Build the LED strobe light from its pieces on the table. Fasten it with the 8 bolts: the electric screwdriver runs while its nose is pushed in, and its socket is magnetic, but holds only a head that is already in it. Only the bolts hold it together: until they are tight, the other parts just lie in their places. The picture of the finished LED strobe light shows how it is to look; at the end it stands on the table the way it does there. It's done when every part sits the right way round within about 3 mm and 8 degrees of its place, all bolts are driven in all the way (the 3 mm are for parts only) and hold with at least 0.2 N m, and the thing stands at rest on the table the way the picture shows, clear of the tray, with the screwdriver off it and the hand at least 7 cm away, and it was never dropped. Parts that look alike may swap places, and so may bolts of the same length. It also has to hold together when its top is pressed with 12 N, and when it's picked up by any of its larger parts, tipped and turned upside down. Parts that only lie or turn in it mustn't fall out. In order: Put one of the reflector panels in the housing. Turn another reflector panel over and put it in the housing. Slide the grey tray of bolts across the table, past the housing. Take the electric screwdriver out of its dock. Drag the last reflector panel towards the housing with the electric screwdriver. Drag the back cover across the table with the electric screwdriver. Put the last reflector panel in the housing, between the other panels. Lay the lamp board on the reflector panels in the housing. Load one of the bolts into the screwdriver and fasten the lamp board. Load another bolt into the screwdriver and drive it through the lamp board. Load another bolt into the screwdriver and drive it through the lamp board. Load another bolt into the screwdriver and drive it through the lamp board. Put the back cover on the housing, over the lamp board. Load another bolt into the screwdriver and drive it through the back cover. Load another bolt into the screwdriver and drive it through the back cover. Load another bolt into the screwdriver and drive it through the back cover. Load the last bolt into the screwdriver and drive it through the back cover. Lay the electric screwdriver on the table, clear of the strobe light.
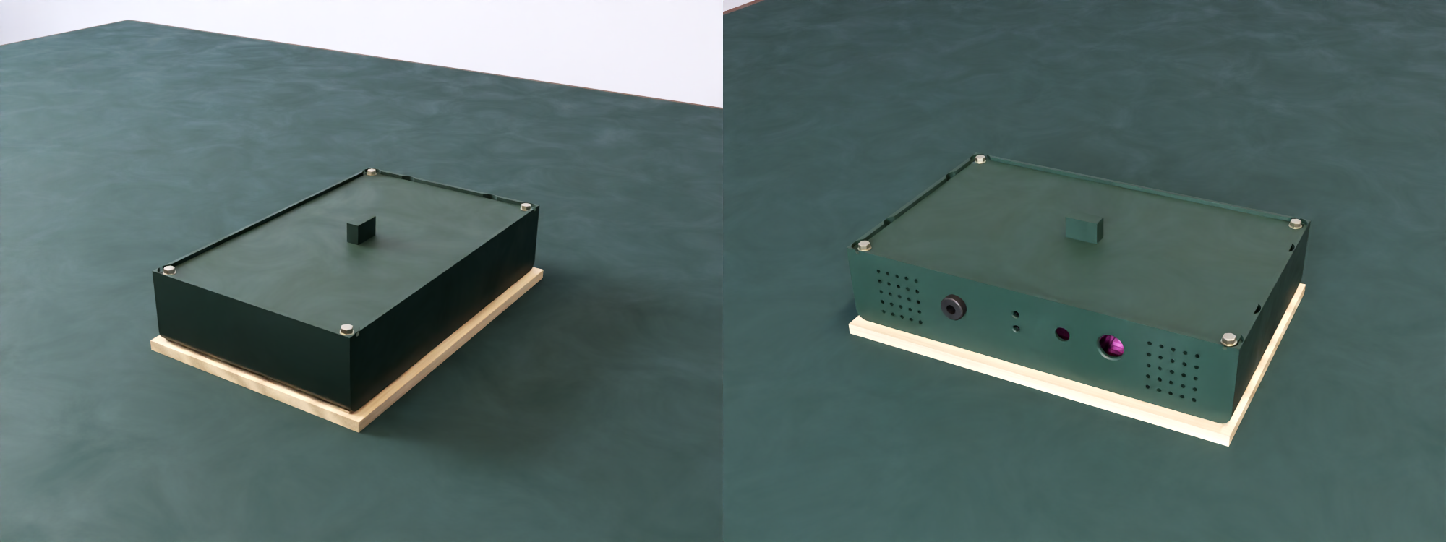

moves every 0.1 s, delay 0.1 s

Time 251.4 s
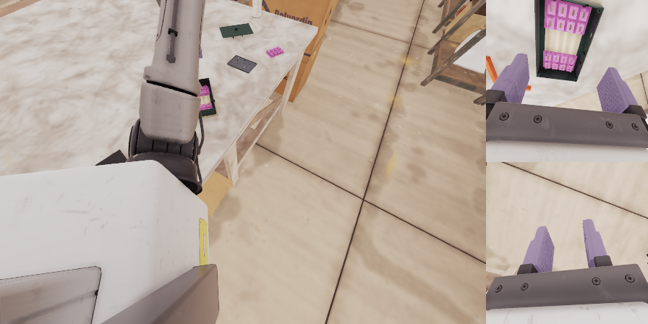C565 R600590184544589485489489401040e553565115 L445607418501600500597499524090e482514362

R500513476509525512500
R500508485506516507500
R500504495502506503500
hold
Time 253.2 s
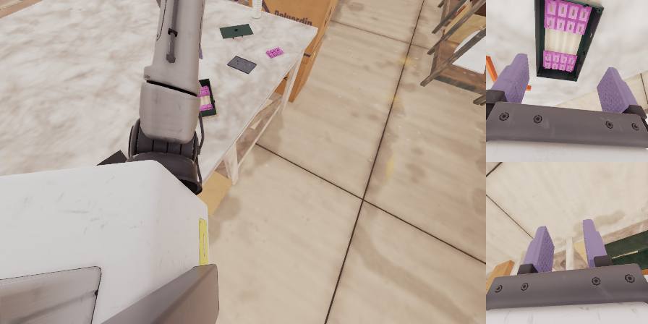C566 R599602162501600501422501438040e544571105 L445608418501600500597499524090e482515363

hold
hold
hold
hold
hold
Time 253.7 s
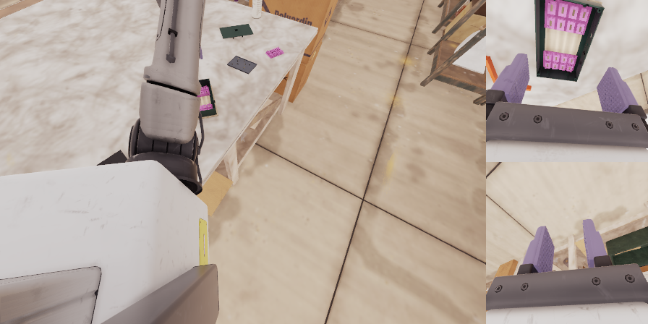C566 R599602162500600501421501439040e543572105 L445608418501600500597499524090e482515363

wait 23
L501501500
L502501500500499498500
L504502499500498496500
L506504499500497495500
L509505499500496494500
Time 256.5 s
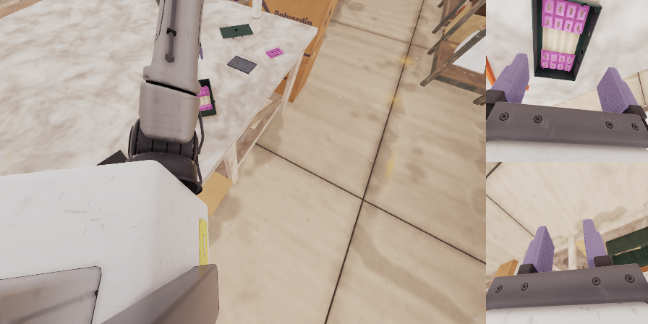C566 R599602162500600501421501439040e543571105 L446609418503600500597497525090e481515363

L511505499500495492500
L514506499499494490500
L516507498499494489500e483497501
L518506499499493487500
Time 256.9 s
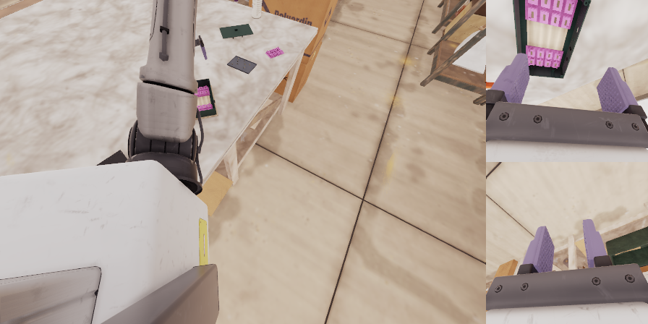C566 R599602162500600501421501439040e543571105 L450611417515599500594486532090e477514363

L521506498498492486500
L524505499498491485500e478499501
L526504499497490483500
L528503499496490481500
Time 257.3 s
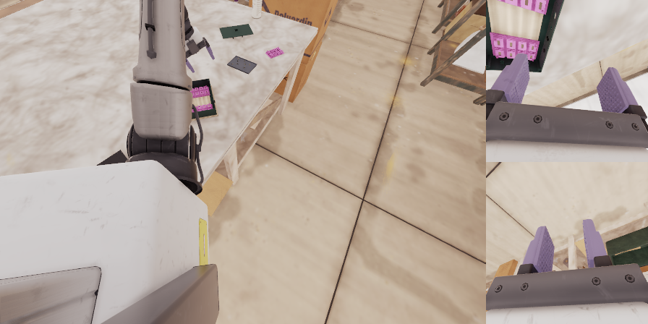C566 R599602162500600501421501439040e543572105 L459613417534594500585469543090e469513364

L530501498496490481500e474502502
L533498498495489480500
L535496499494489478500e471505501
L536494499492490477500
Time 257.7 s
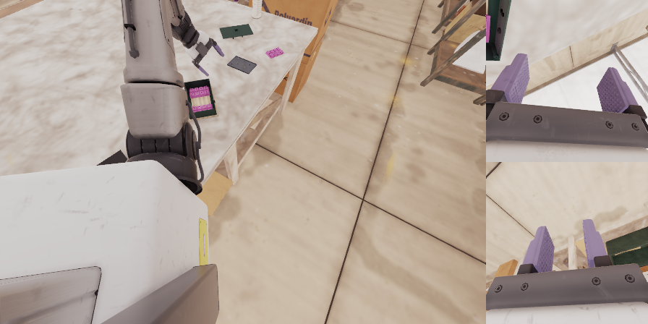C566 R599602162500600501421501439040e543572105 L472614416559580502565451558090e458514364

L538494498491490477500e471512504
L541496496490491478500e470517505
L545503493487492479500e472524509
L549508488485493480500e477531512
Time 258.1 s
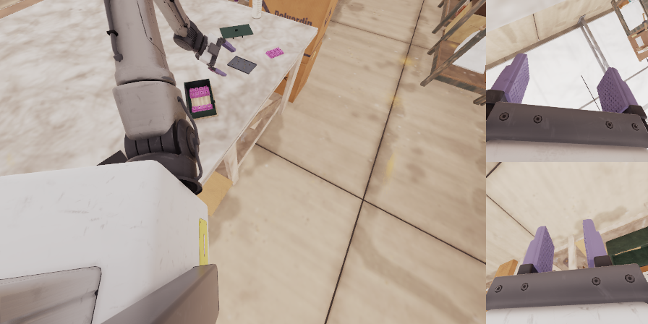C565 R599602162500600501421501439040e543572105 L488611415582557504537442573090e446519366

L556510484484495481500e482536514
L561509480483497483500e487540514
L563506479483497487500e492540513
L562503479485497492500e495537511
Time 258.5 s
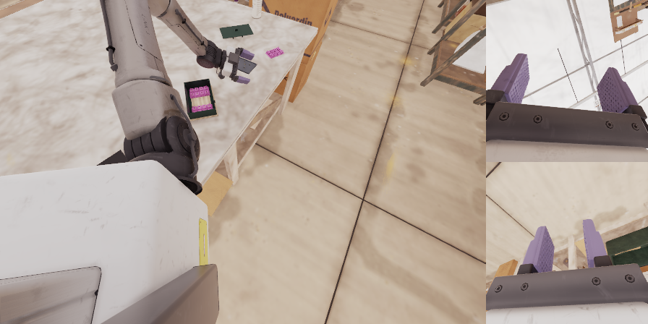C566 R599602162500600501421501439040e543572105 L512615409595532500516454588090e438534372

L558501481486496497500e498533510
L554499482487494502500e501530508
L551496482489494506500e503527507
L547491480490495507500e505525506
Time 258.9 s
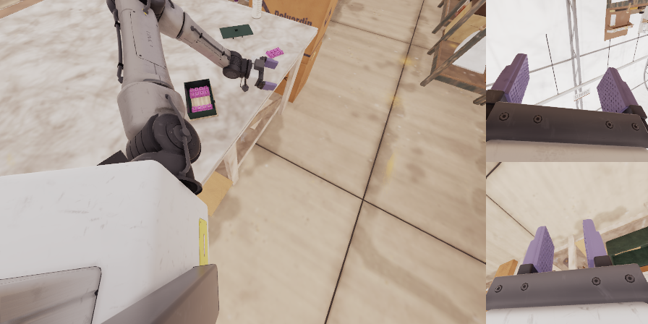C566 R599602162500600501421501439040e543571105 L540615399596527500507476597090e438552377

L544485479490496507500e508522506
L541485476491496508500
L538485475493497509500
L534494470494499512500
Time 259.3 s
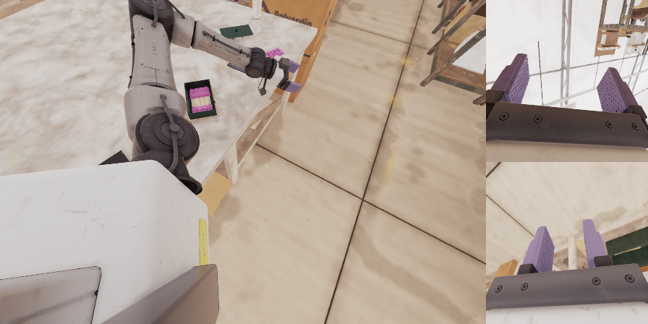C566 R599603162500600501421501439040e543572105 L557611391593536501503489599090e441560379

L529502468495501515500
L525510464497503517500e530517505
R500500500 L520514460498505519500
L516514457499507519500
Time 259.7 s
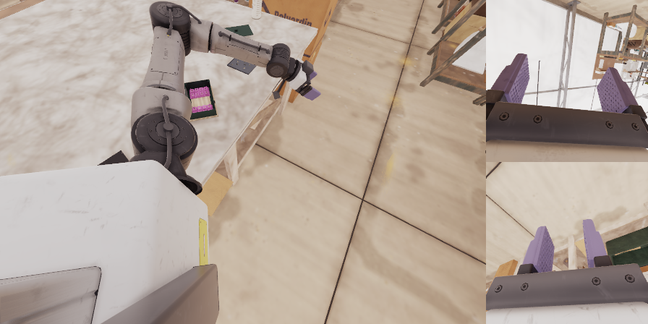C565 R599602162500600501421501439040e543572105 L571611375581558496507498600090e455568381

L512511457500508519500
L508509459501509519500e536508500
L505505460502510519500
L501502462503510518500
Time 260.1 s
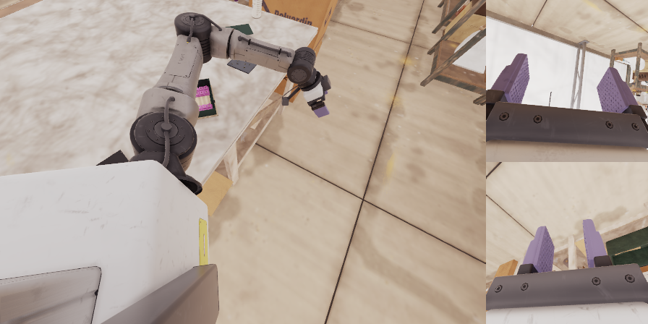C566 R599602162500600501421501439040e543572105 L575616359564576488518501598090e466572382

L498500464504511517500e532503496
L496496468505511516500
L495494471505511515500
L494494473506510514500
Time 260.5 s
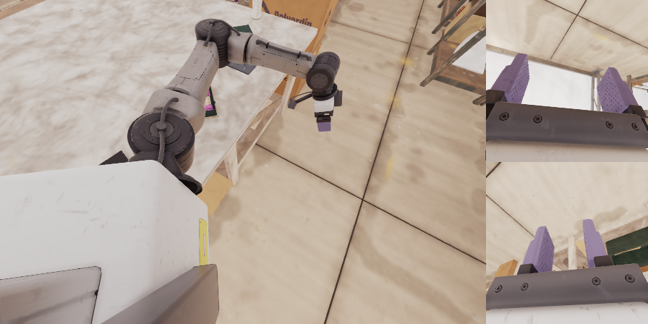C566 R599604162500600501421501439040e543572105 L575616342537592485535501594090e483575379

L493492476506510513500e526496494
L492491480506510512500
L492490483505509511500
L492491485505508510500
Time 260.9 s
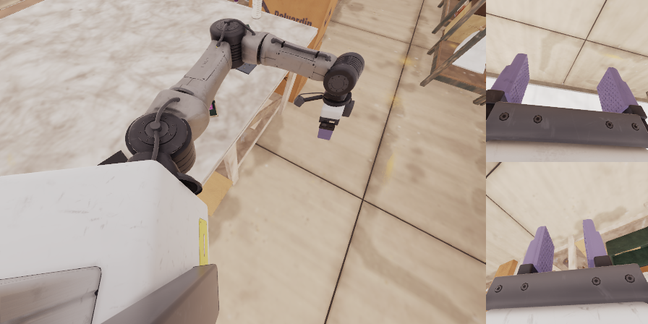C566 R599603162500600501421501439040e543572105 L572612333520597488547501588090e491573378

L493491487505507508500
L494492489505507507500
L495493492504506506500
L495493494504504505500
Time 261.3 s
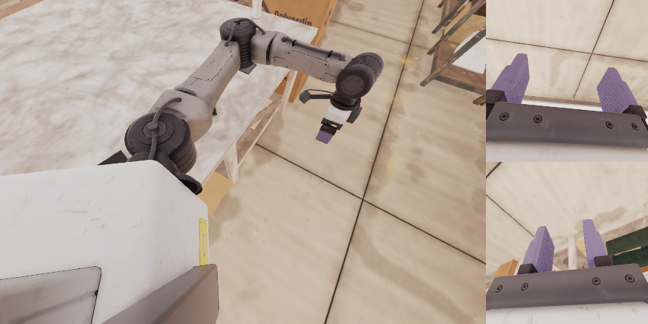C566 R599603162500600501421501439040e543572105 L569609327507600494556501583090e498571375

L496494495503503504500
L497497496502503503500
L499498498501502502500
hold
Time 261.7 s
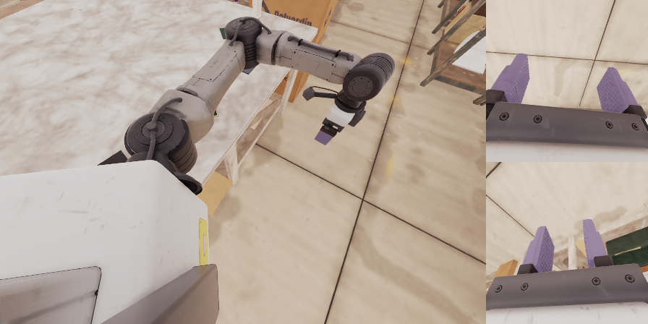C566 R599603162500600501421501439040e543572105 L567606325500600499561501579090e502570374

hold
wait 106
B500500501
B499501505
B497502511
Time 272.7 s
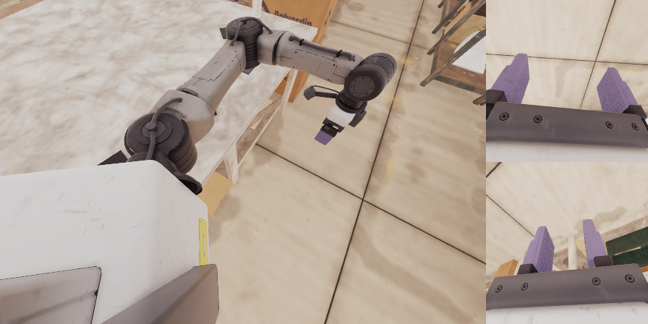C566 R599603162500600501421501439040e543572105 L567606325500600499561501579090e502570373

B496503517
B495505523
B493506528
B491507534
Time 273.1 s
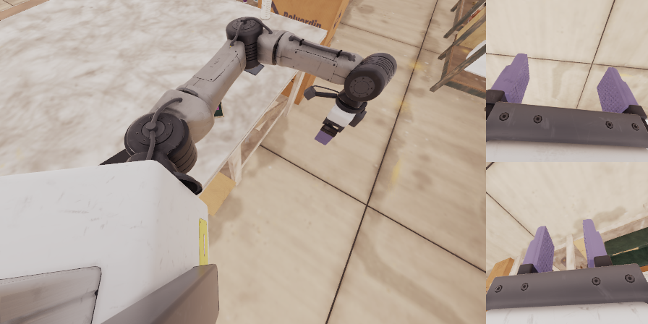C566 R599603162500600501421501439040e543572105 L567606325499600499561501579090e502570374

B490509539
B489511545
B488513550
B487515554
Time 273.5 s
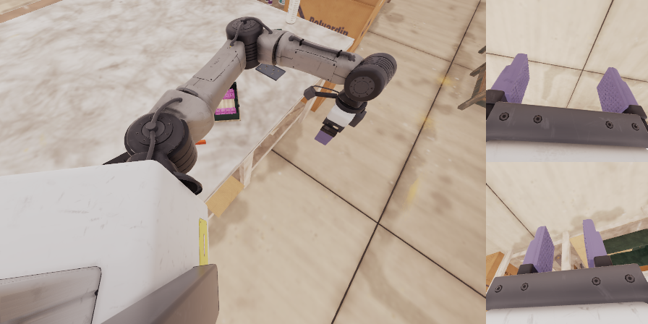C566 R599603162500600501421501439040e543572105 L567606325500600499561501579090e502570374

B485518558
B484520563
B484523567
B484526570
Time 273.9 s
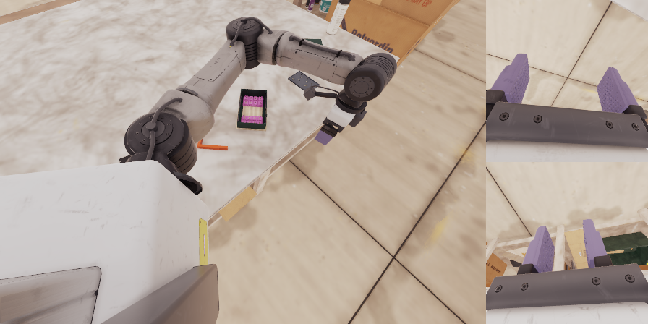C566 R599603162500600501421501439040e543572105 L567606325500600499561501579090e502570374

B484529573
B485532577
B485535580
B486538582
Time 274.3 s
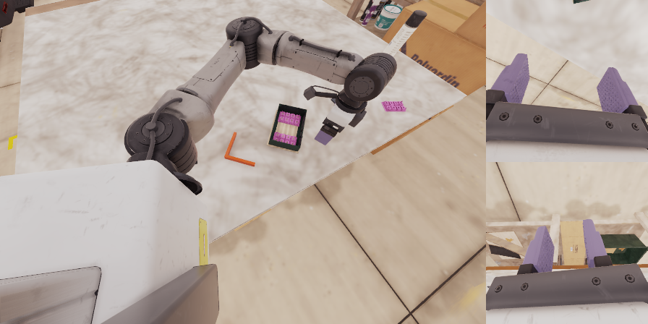C566 R599603162500600501421501439040e546572109 L567606325500600499561501579090e496570377

B489540583
B491542585
B494543586
B497545586
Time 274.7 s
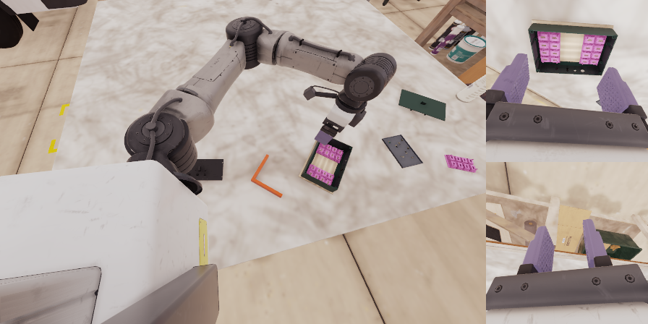C566 R599603162500600501421501439040e547572110 L567606325500600499561501579090e497570377

B499545586
B501545587
B505544587
B508543585
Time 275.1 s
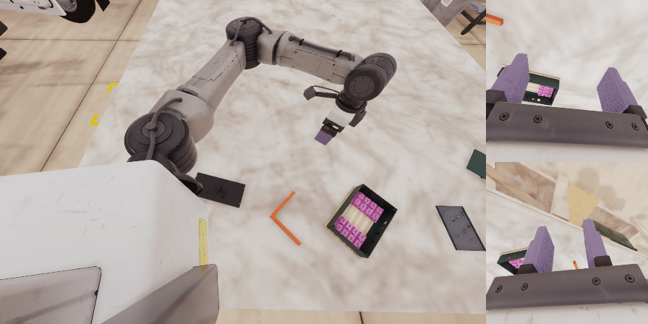C565 R599603162500600501421501439040e543572105 L567606325500600499561501579090e502570373

B510541583
B512539582
B514536581
B515533578
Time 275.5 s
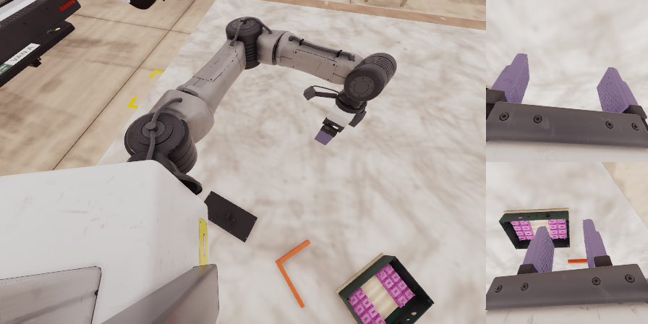C565 R599603162500600501421501439040e543572105 L567606325500600499561501579090e502570373

B516531575
B517528572
B517524568
B516521564
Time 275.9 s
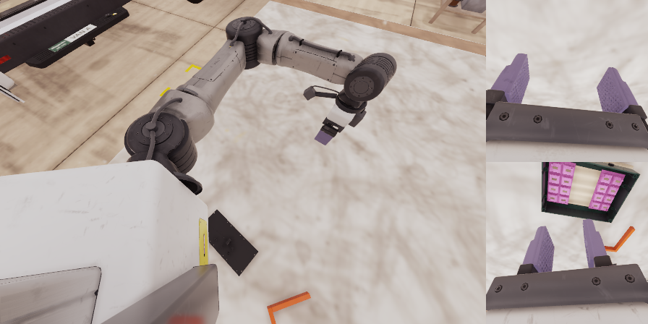C565 R599603162500600501421501439040e547572108 L567606325500600499561501579090e499570375

B515519560
B515516556
B514513551
B512511546
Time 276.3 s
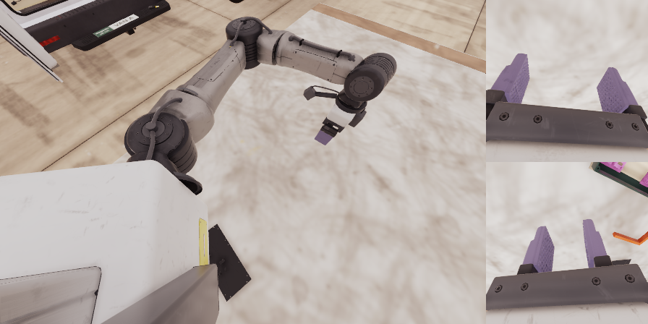C565 R599603162500600501421501439040e543572104 L567606325500600499561501579090e502570373

B511509541
B510507536
B508506530
B506505525
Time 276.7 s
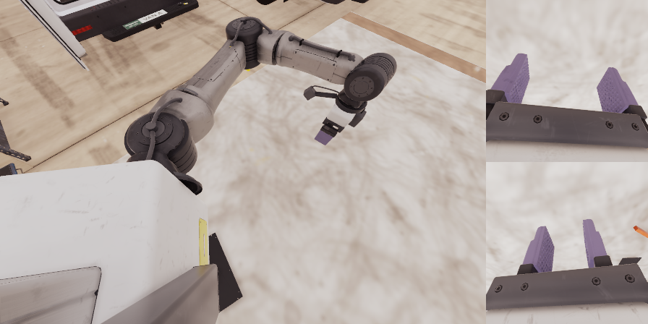C565 R599603162500600501421501439040e543572105 L567606325500600499561501579090e502570373

B505503519
B504502513
B502502507
hold
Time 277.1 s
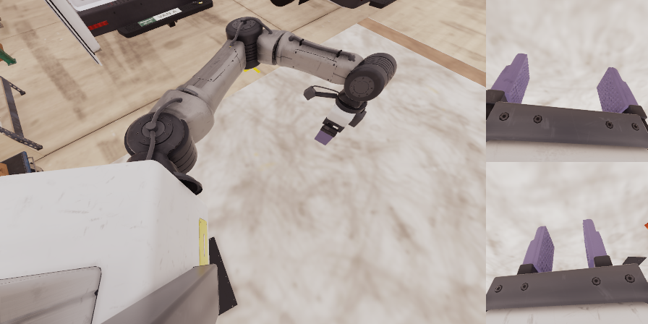C565 R599603162500600501421501439040e543572105 L567606325500600499561501579090e502570373

hold
hold
hold
hold
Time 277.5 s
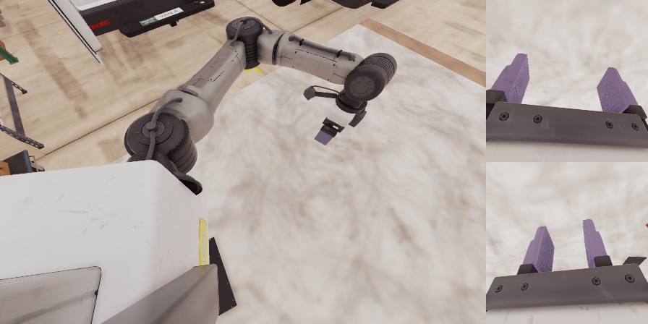C566 R599603162500600501421501439040e543572105 L567606325499600499561501579090e502570373

hold
hold
hold
hold
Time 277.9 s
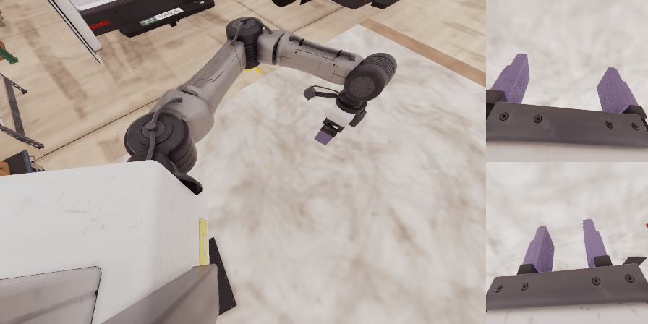C566 R599603162500600501421501439040e543572105 L567606325499600499561501579090e502570373

hold
hold
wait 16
R500501496500499500500
R499504490500498500500
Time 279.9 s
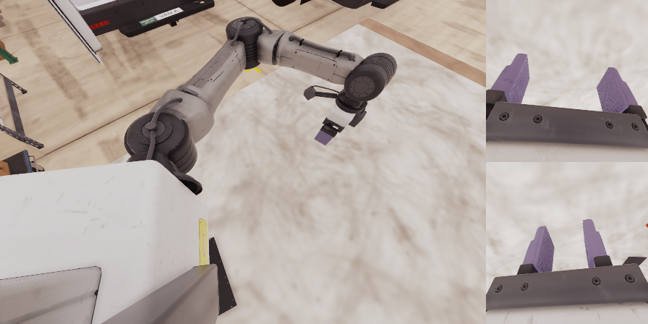C566 R599603162500600501421501439040e543572105 L567606325500600499561501579090e502570373

R498508480500496500500
R497511469500494500500
R496514460500492500500
R495517455500491500500
